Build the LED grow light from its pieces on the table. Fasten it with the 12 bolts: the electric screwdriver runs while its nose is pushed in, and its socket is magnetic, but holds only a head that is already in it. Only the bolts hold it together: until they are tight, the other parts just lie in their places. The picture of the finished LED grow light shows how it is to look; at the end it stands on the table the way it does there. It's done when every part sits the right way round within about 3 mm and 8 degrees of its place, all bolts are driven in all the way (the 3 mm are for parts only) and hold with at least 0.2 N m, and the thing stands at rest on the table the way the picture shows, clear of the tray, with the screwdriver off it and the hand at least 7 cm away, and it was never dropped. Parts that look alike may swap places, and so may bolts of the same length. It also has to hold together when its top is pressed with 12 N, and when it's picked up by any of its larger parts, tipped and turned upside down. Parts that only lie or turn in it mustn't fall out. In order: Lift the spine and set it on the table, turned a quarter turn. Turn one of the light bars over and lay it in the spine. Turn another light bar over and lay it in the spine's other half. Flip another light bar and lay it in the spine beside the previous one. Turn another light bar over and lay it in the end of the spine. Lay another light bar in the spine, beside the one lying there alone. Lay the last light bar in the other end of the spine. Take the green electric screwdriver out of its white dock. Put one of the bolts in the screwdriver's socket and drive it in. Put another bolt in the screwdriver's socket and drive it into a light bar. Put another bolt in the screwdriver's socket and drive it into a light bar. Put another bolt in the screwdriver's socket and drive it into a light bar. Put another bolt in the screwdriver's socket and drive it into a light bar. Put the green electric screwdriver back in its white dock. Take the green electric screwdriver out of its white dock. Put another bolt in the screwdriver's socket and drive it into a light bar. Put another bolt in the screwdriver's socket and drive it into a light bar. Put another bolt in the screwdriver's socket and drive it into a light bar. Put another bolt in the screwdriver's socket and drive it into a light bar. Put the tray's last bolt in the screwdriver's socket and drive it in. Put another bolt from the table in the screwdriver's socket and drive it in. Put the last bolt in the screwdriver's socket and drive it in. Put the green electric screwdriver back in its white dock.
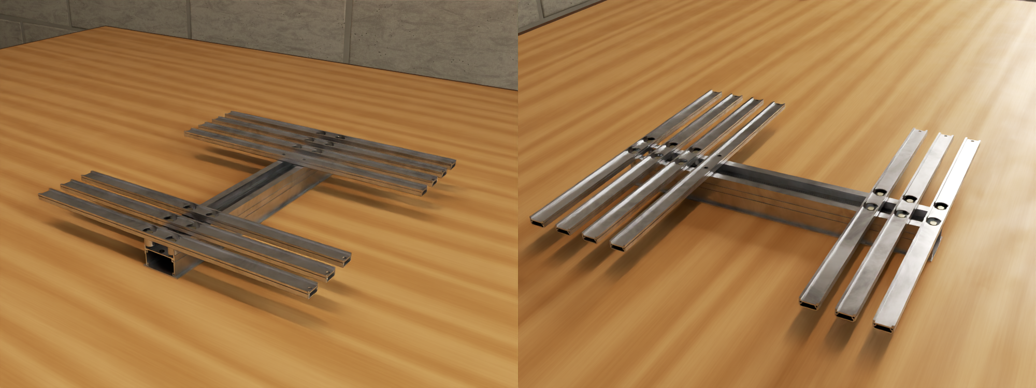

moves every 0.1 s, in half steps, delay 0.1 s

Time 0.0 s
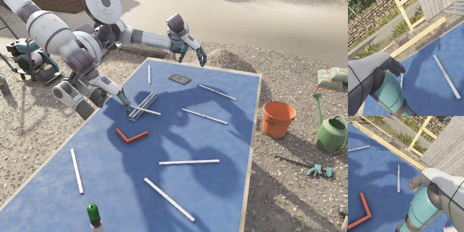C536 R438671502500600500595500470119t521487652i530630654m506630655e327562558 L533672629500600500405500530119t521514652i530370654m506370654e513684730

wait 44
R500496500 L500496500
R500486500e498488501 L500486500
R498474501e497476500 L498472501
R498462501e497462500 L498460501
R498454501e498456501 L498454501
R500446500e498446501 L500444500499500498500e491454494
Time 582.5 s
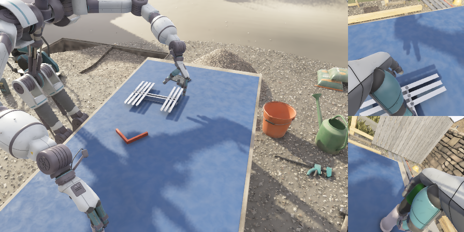C536 R440706382512599489569483430052t521521653i534594654m509594654e321631467 L508710617451583471415462536085t521514652i522370653m508445593e445613726

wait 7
R500502500
R500504500
R500504500
R500504500
hold
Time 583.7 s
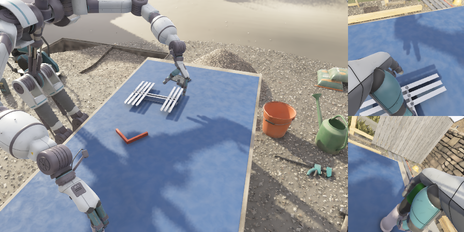C536 R440706382512599489569483430052t521521653i534594654m509594654e321632467 L508710617451583471415462536085t521514652i522370653m508445593e445613726

R500504500
hold
R500504500
R500504500
hold
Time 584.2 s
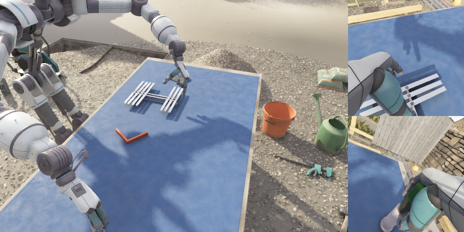C536 R440707382512599489569483430052t521521653i534594654m509594654e321632467 L508710617451583471415462536085t521514652i522370653m508445593e445613726

R500504500
R500506500
R500506500
R500500500
hold
Ri499500500
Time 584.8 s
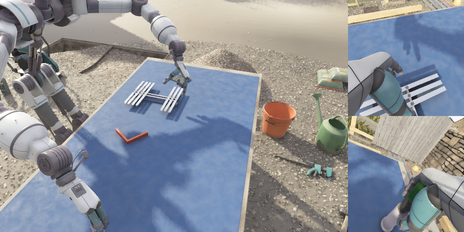C536 R440707382512599489569483430052t521521653i534594654m509594654e321632467 L508710617451583471415462536085t521514652i522370653m508445593e445613726

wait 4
Ri501500500
hold
Rt500501500
Rt500504500i500497500m500496500
Rt500508500i500493500m500493500
Rt500510500i500490500m500490500
Rt500511500i500501500m500490500
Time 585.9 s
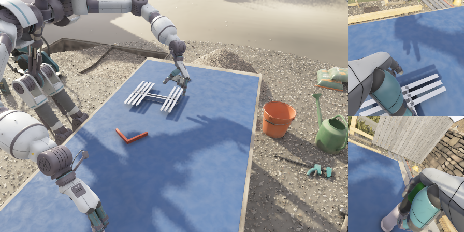C536 R440707382512599489569483430038t521529653i534587655m509587655e321632467 L508710617451583471415462536085t521514652i522370653m508445593e445613726

Rt500511500m500489500
Rt500502499i499497499m500500499
Rt500502498i499491499m500502499
Rt501506498i499490500m500498499
hold
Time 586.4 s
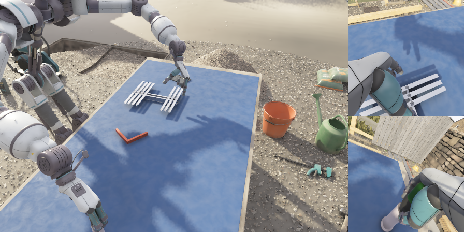C536 R440707382512599489569483430030t521533653i533584654m509583654e321632467 L508710617451583471415462536085t521514652i522370653m508445593e445613726

Ri500497500
Rt500507499i500497499m500498499
Rt500508499m500497499
Rt500509498i500496499m500496499
Rt501510498
Rt501511497i500495499m500495498
Rt501512497i499495499
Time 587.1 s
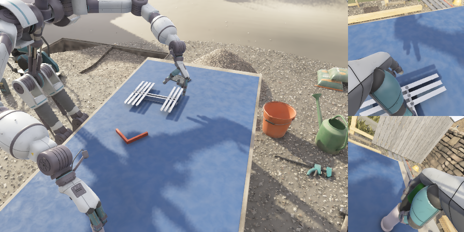C536 R440707382512599489569484430024t522535653i534580654m509580654e321632467 L508710617451583471415462536085t521514652i522370653m508445593e445613726

Rt501513497i499494499m500494498
Rt501514497
Rt501515496i499494498m499494498
Rt501516496i499493498m499493498
Rt501517496m499492498
Rt502518495i499492498m500492497
Rt502519495
Rt502520495i499491498m500491497
Rt502521494
Rt502522493i499490497m500490496
Rt502523493
Rt502524493i498489497
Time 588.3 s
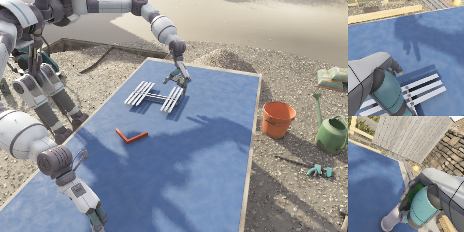C536 R440707382512599489569484430023t522536653i534579654m509579654e321632467 L508710617451583471415462536085t521514652i522370653m508445593e445613726

Rt502525493m499489496
Rt503526492i498489497
Ri498488496m499488495
Rt503527491i498487496
Rt503528491m499487495
Rt503529490
